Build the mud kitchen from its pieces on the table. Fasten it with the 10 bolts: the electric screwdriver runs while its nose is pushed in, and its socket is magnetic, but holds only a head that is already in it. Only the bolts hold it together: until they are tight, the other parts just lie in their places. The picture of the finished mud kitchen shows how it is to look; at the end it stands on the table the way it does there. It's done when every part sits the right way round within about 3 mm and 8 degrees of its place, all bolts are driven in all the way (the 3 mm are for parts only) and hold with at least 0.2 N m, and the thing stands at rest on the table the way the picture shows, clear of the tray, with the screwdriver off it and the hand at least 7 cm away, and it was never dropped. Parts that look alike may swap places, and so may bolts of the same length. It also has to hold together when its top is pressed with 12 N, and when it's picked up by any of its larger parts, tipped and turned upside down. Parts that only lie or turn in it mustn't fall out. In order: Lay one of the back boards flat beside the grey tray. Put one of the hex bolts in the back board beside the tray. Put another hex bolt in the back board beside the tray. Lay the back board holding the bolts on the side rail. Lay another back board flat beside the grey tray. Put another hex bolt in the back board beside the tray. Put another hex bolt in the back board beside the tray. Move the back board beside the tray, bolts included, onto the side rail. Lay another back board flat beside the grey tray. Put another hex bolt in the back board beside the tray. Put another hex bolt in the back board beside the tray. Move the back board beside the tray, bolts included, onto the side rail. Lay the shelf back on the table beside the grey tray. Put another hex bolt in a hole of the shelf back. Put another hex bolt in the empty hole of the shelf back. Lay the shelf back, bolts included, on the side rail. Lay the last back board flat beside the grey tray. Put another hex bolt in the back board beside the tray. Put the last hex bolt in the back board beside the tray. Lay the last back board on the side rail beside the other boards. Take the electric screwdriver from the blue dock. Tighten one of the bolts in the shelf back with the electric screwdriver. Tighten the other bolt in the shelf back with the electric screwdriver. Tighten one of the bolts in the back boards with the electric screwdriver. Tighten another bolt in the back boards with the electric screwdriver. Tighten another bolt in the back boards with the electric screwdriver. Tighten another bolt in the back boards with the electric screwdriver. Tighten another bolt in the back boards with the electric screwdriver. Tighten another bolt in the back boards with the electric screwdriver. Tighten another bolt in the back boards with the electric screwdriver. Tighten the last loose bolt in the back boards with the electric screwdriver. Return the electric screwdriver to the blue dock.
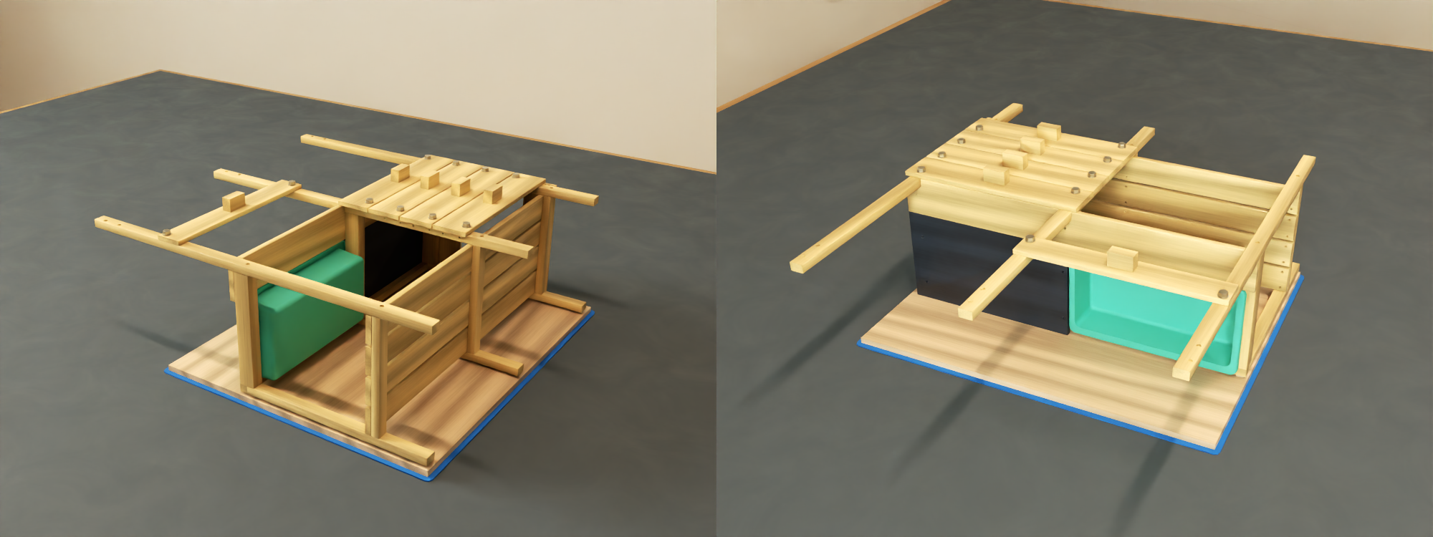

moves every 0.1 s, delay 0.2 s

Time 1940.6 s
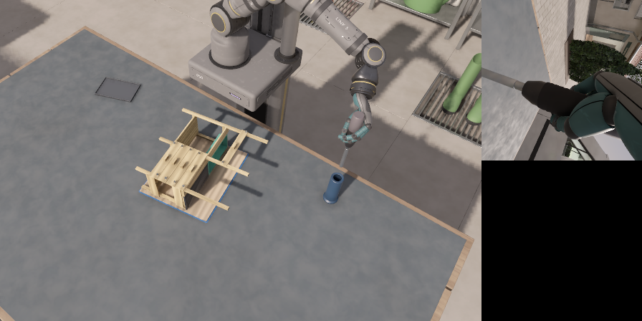C553 R570708428433561459553501415000t513540602i517548603m503537603e526652514

R459500516500518500500
R460501517500518500500
R461500517500517500500
R462499517501517500500
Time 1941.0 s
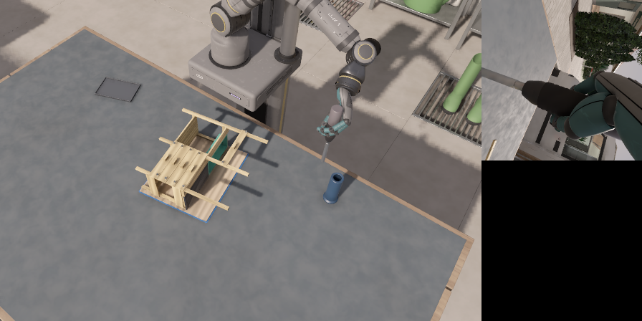C553 R555706433425561474533500406000t513540602i517548603m503537603e523648516

R461499518501518500500
R462499520500518500500
R463498521500518500500
R465497522500518500500
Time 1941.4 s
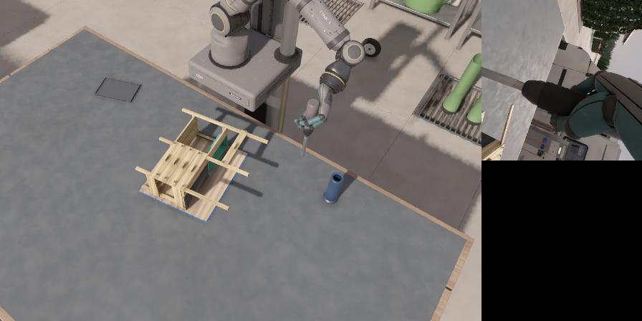C553 R540707440421561490513501401000t513540602i517548603m503537603e519646518

R467496523501518500500
R469497524501517500500
R469498525500517500500
R470500525500518500500m501498498
